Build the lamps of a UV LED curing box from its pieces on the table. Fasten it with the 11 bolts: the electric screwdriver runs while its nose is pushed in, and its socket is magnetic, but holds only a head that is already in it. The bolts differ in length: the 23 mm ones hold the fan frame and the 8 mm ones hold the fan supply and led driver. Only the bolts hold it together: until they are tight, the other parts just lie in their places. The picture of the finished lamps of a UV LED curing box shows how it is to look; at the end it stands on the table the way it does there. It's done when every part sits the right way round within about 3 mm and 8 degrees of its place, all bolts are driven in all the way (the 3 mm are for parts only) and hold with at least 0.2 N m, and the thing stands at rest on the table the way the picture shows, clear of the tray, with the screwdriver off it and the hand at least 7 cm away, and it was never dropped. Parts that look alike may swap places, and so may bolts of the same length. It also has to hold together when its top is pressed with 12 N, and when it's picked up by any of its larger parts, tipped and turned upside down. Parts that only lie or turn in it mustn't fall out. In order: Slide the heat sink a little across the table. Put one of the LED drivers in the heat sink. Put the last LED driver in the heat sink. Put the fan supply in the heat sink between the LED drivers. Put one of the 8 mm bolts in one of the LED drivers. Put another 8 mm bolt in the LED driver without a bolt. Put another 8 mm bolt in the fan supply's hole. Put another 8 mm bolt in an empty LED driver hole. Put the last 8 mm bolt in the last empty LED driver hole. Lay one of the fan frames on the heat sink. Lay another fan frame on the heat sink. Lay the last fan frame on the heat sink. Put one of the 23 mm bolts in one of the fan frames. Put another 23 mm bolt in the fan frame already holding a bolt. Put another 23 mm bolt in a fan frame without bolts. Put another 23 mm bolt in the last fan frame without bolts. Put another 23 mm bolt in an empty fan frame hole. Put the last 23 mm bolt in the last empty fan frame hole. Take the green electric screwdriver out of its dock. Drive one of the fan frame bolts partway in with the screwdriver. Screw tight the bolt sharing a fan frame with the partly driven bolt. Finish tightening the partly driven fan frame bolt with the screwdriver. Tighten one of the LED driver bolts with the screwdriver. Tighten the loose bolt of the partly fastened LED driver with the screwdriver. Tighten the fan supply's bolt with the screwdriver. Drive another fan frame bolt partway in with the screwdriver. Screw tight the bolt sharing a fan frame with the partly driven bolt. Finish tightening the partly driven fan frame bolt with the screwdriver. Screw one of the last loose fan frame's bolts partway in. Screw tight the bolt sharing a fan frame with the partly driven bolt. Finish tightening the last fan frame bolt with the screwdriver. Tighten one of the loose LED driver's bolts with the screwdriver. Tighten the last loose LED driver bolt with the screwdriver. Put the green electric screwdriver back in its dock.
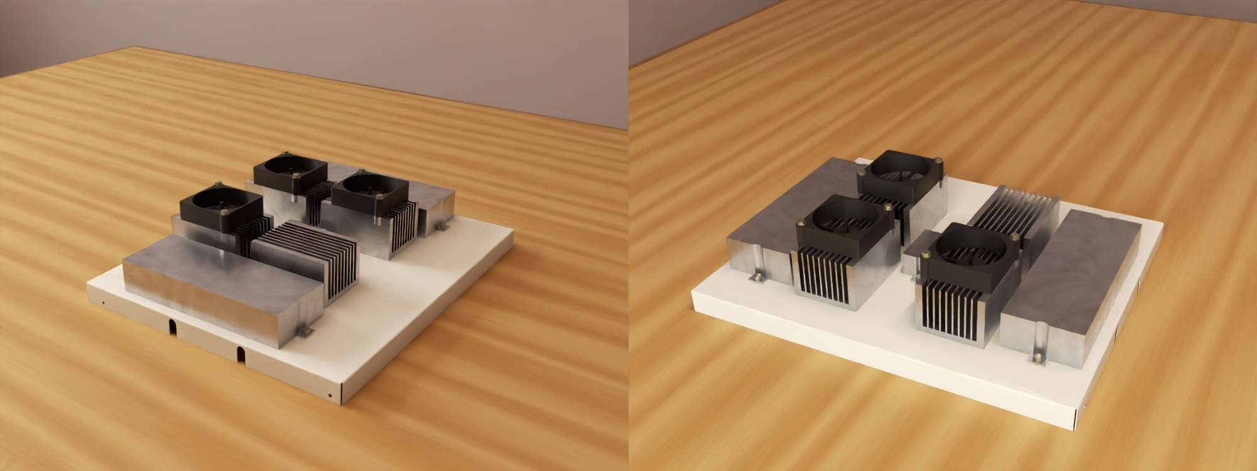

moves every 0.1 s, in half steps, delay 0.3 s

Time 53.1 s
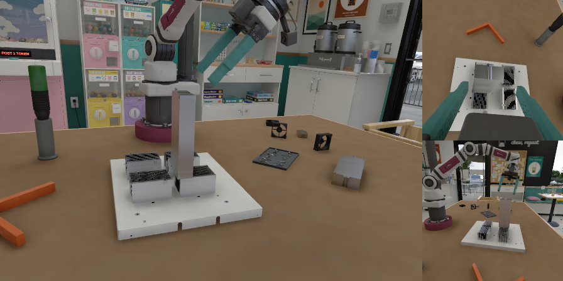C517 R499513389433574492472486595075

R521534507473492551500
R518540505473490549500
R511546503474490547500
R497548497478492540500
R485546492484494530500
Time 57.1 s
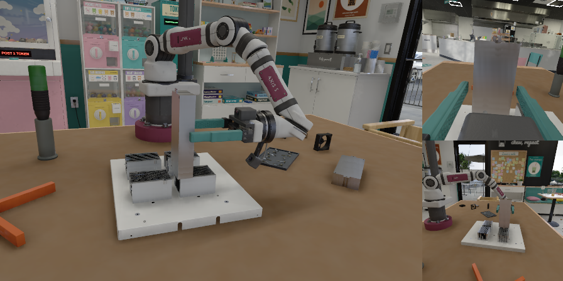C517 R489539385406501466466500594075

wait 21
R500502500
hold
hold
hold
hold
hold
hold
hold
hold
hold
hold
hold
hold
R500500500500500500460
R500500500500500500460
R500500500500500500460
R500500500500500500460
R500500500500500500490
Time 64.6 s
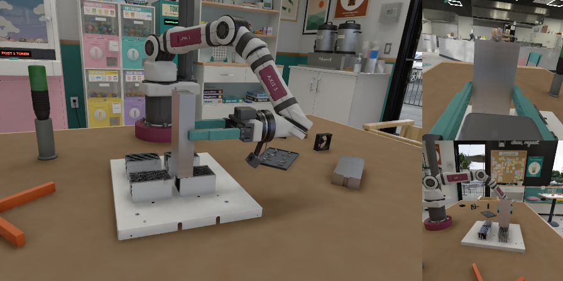C517 R489538386406501467467500594059

R497488482515502465500
R496500480519502457500
R499506482520502453500
R501510481519502451500
R503514480519502449500
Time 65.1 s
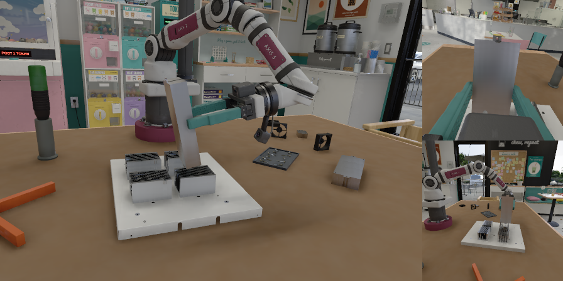C517 R489533383408526469468498595059

R500516479517502449500
R500518479517500449500
R503520480517500449500
R505522480517500449500
R504524478517500449500
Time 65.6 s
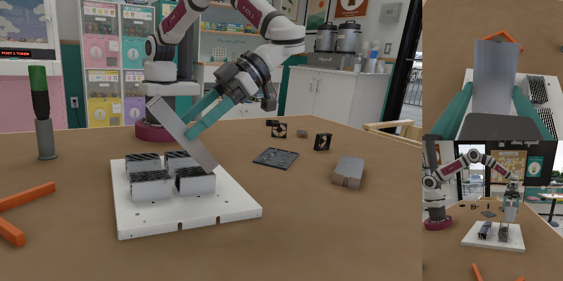C517 R489538377431570479468497595059

R502526477516500448500
R502528479515500450500
R501530481512500455500
R502532485510500462500
R501536487508500469500
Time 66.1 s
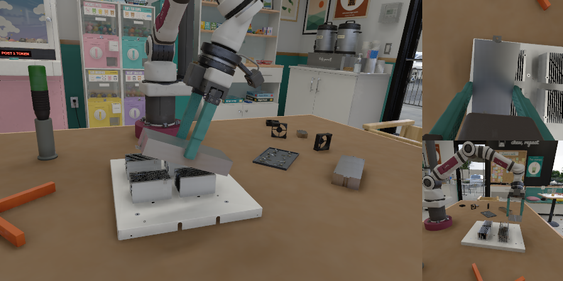C517 R491545372473596493467498594059

R498538492505500480500
R497536497504500491500
R498530501
R500520500
R501510502
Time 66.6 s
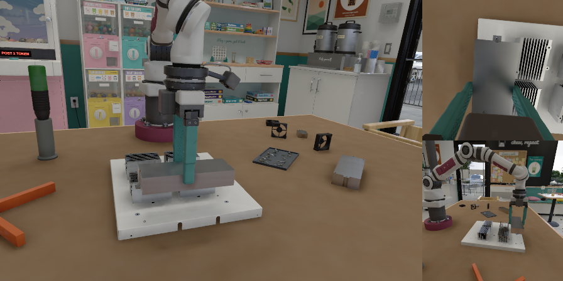C517 R491554369501600499467501594059

hold
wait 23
R498496501
hold
R498496499
R498496499
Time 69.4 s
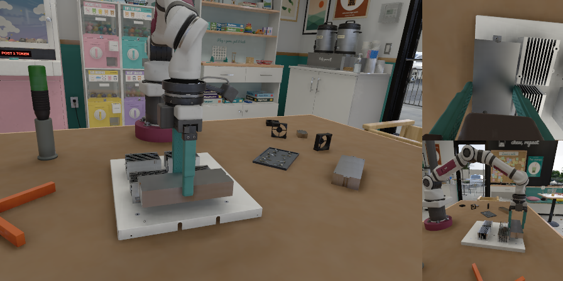C517 R491559369501600500467500594059

hold
R498498501
R500498500
R500500500
R500500500
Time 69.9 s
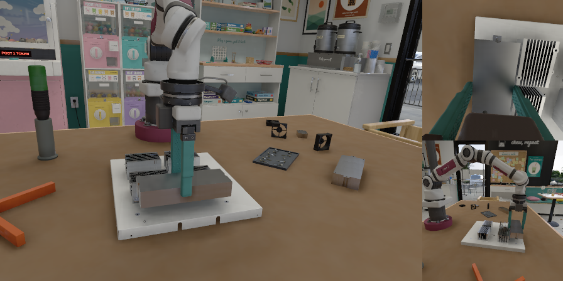C517 R490559369501600500467500594059

hold
R501500502
R501502502
R502506501
R502512501
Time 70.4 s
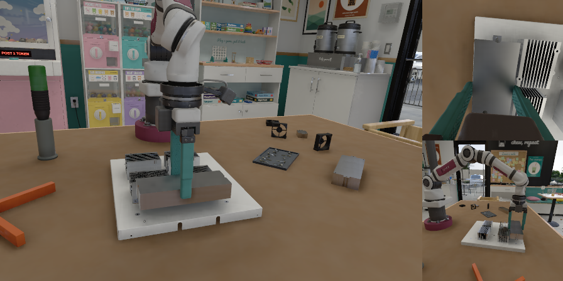C517 R490560369501600500467500594059

R502518501
R500496500500500500500
R500496500497500497500
R500496500497500497500
R501496502
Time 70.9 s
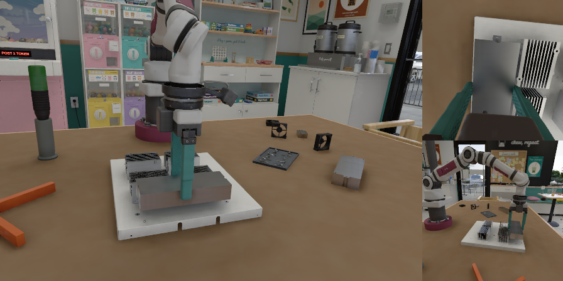C517 R490560369499600502466498594059

hold
hold
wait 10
R500494500499500498500
R500492500
R500488500
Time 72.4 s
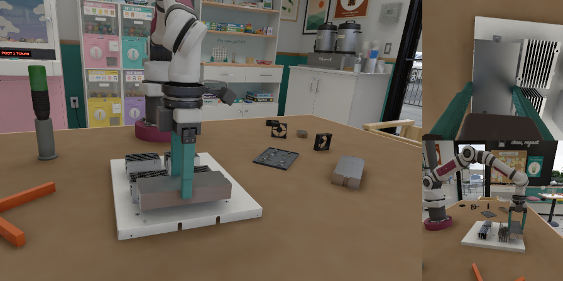C517 R490560369500600501466499594059

R502488499
hold
hold
R500498500
hold
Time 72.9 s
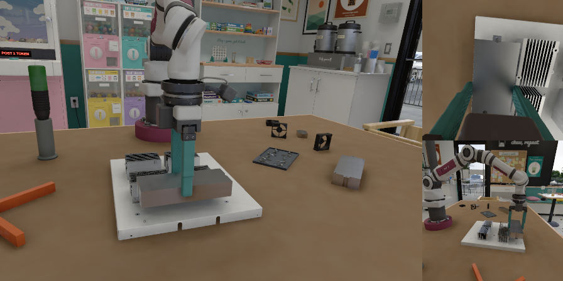C517 R491559369501600500466500594059

R500500500
R500500500
R500502500
hold
R500500500
R500502500
